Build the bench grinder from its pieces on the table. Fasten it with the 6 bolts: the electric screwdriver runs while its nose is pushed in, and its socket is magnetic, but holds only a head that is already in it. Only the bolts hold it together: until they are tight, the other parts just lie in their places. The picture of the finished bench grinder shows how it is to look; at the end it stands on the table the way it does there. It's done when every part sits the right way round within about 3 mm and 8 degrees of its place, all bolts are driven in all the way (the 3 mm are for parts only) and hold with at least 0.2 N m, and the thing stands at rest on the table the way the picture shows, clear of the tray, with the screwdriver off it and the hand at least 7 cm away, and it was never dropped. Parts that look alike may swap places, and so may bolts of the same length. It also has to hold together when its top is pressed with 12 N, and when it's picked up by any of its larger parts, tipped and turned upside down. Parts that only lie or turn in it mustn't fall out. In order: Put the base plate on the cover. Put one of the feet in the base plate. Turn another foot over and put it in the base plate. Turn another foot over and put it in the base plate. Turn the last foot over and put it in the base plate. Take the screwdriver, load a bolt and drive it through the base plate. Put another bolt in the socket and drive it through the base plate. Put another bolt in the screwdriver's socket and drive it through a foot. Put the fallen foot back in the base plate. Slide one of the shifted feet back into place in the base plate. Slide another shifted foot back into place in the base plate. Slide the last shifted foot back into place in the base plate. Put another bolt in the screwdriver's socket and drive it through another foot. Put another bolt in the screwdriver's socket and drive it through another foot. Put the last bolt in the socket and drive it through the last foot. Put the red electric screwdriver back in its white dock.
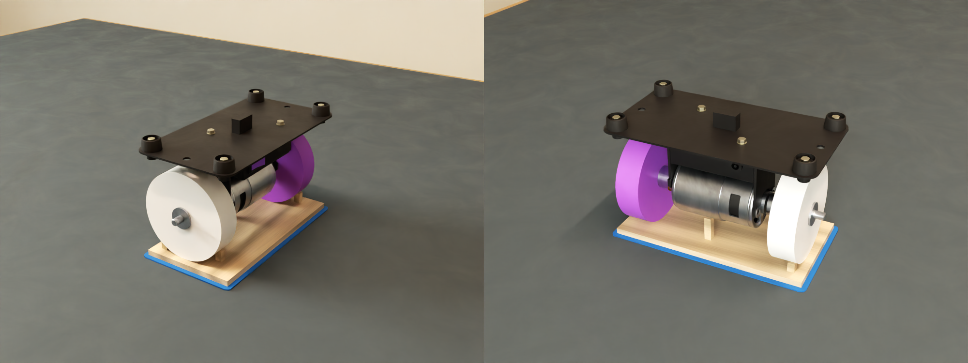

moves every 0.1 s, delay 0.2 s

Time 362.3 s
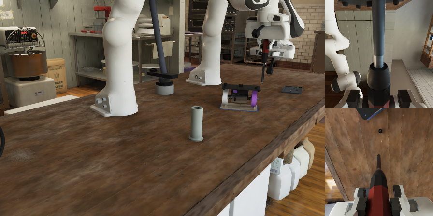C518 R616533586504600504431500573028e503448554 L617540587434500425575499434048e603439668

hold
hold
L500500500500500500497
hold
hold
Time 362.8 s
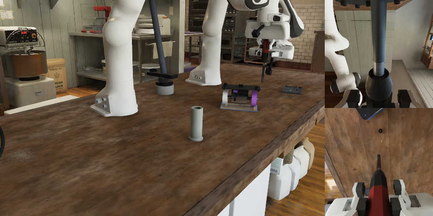C518 R616533586504600504431500573028e503448554 L615540585434501425575499434048e602439668

L500500500500500500497
hold
L500500500500500500497
hold
L500500500500500500497
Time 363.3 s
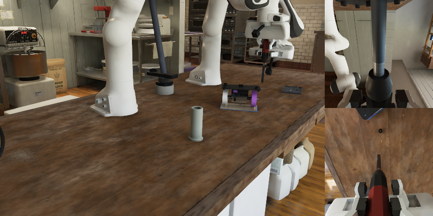C518 R616533586504600504431500573028e503448554 L615540585434501425575499434039e602439668

hold
L500500500500500500497
hold
L500499500500500500497
hold
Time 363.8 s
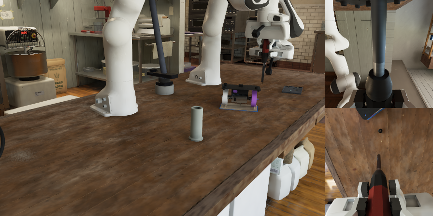C518 R616533586504600504431500573028e503448554 L615540585434501425575500434033e602439668

L500500500500500500497
hold
L500500500500500500497
hold
hold
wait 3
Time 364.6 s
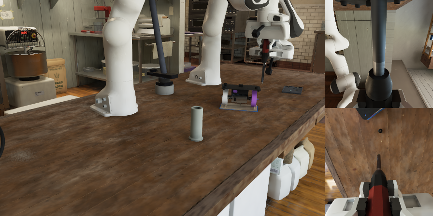C518 R616533586504600504431500573028e503448554 L615540585434501425575500434027e602439668

hold
hold
hold
hold
hold
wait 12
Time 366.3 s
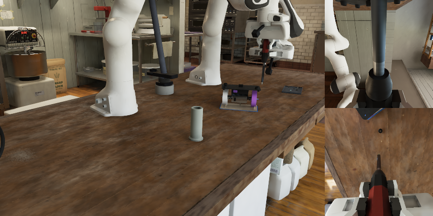C518 R616533586504600504431500573028e503448554 L615540585434501425575500434027e602439668

hold
hold
hold
hold
hold
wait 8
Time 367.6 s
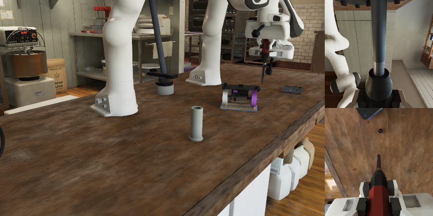C518 R616533586504600504431500573028e503448554 L615540585434501425575500434027e602439668

hold
hold
hold
hold
hold
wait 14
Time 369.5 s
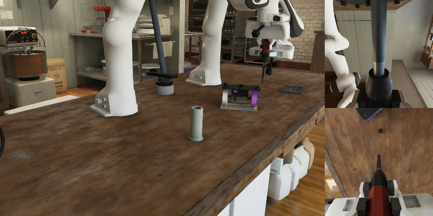C518 R616533586504600504431500573028e503448554 L615540585434501425575500434027e602439668

hold
hold
hold
R500500500500500500515
R500500500500500500510
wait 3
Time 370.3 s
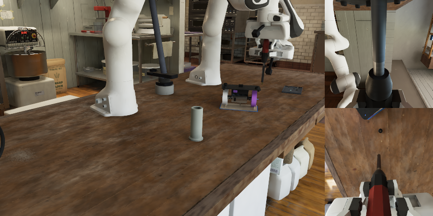C518 R616533586504600504431500573038e503448554 L615540585434501425575500434027e602439668

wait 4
R501500500500499501500
R501499501499497502500
R501499501498496502500
R501499502498496501500
R501499501498496501500
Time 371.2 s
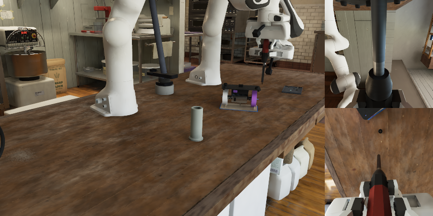C518 R617533586503600504429499571038e504449555 L615540585434501425575500434027e602439668

R501498501498496502500
R501498501499497502500
hold
hold
R500500500500500500462
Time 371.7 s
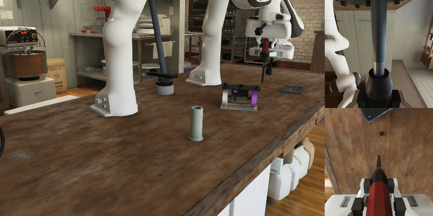C518 R617532587500600501425499566038e505450555 L615540585434501425575500434027e602439668

hold
hold
hold
hold
hold
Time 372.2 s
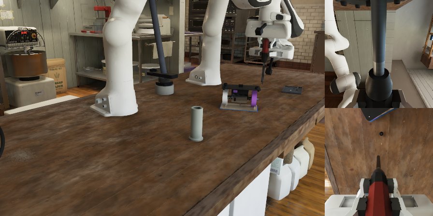C518 R617532587500600501425499566027e505450555 L615540585434501425575500434027e602439668

hold
hold
hold
hold
hold
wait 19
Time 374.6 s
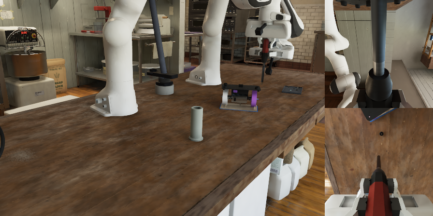C518 R617532587500600501425499566027e505450555 L615540585434501425575500434027e602439668

hold
hold
hold
hold
hold
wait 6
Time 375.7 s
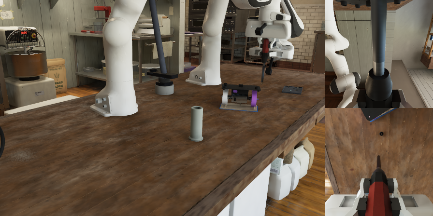C518 R617532587500600501425499566027e505450555 L615540585434501425575500434027e602439668

hold
hold
hold
hold
hold
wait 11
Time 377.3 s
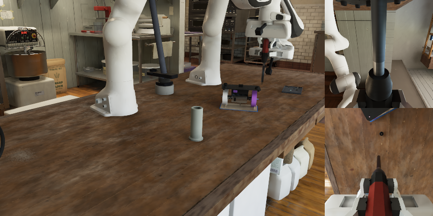C518 R617532587500600501425499566027e505450555 L615540585434501425575500434027e602439668

hold
hold
hold
hold
hold
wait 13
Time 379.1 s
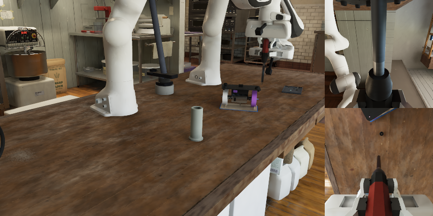C518 R617532587500600501425499566027e505450555 L615540585434501425575500434027e602439668

hold
hold
hold
hold
hold
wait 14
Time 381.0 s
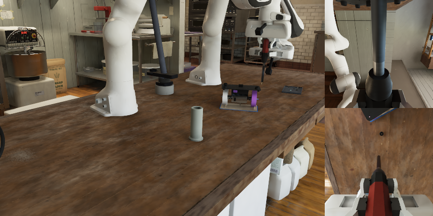C518 R617532587500600501425499566027e505450555 L615540585434501425575500434027e602439668

hold
hold
hold
hold
L500500500500500500521
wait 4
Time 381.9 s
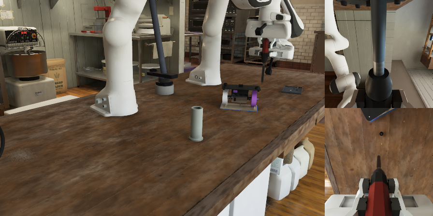C518 R617532587500600501425499566027e505450555 L615540585434501425575500434037e602439668

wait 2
L502500502
L506500507
L510500512
L513500515
L512500514
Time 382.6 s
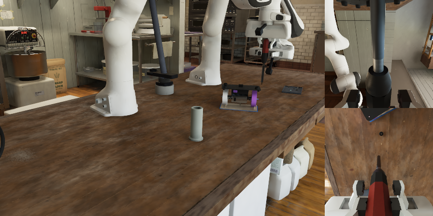C518 R617532587500600501425499566027e506450555 L616540586434501425575500434048e603439668

L510500512
R500496500 L507500508
R501492500
R500482500500501500500
R497471498500503500500
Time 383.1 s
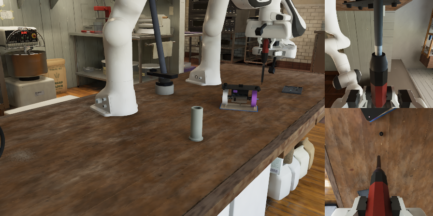C518 R617532587499600501425499566027e505450555 L622540593434501425575500434048e604439671

R489466493500507499500
R478469486500512500500 L500500500
R470478480500515500500
R466486477500516500500 L500500500500500500497
R465492476500518501500 L498501498500500499500
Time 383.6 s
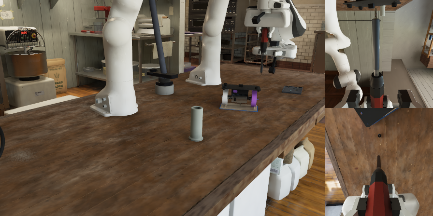C518 R612519584500600501432499573027e498444554 L622540593434501425575500434048e604439671

R464495476500519501500 L494502496500501498500
R465496477500520501500 L488504490501503495497
R466498477500520501500 L482506483501505492500
R466500477500520501500 L477506478502507488497
R466500477500521501500 L474506476503508484500
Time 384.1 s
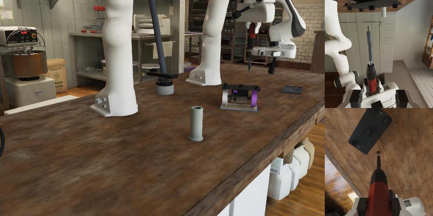C518 R594515572501600501461499592027e479435550 L619541591433503426574497433042e604439670

R465499478500521500500 L474505476504509479497
R465500477499521501500 L474505477504510477500
R465499477499521501500e466497493 L475504478505511475497
R465500477500521501500 L477505480505511475500
R465499477500520500500 L479504481506511474497
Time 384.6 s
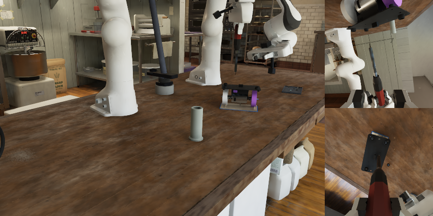C518 R576515560501600501499499600027e460431547 L606544579427528438559480421036e593436665

R465500477500520500500 L481504483506511473500
R465500477500519500500 L481504483507512473497
R466501477500519501500 L482506484508512473500
R465501477500518501500 L482507484508512473497
R464499476500517501500 L483507485508512473500
